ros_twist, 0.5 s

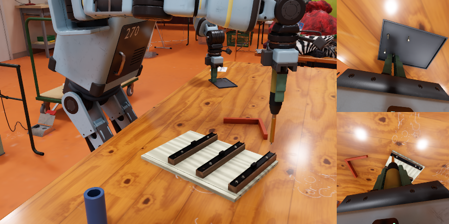R 658 -280 201, 1 0 -100, 37 -93 0, 32. L 286 423 15, 0 -1 -100, 62 -79 1, 7. Base. Camera 731 -1110 471, -38 85 -37, 91 41 -2

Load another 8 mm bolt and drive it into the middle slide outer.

right_twist: {linear: {x: 0.000, y: 0.000, z: 0.000}, angular: {x: 0.00, y: 0.00, z: 0.00}}
right_gripper: {position: 0.000}
left_twist: {linear: {x: 0.000, y: 0.000, z: 0.000}, angular: {x: 0.00, y: 0.00, z: 0.00}}
left_gripper: {position: 0.000}
cmd_vel: {linear: {x: 0.000, y: 0.000}, angular: {z: 0.000}}
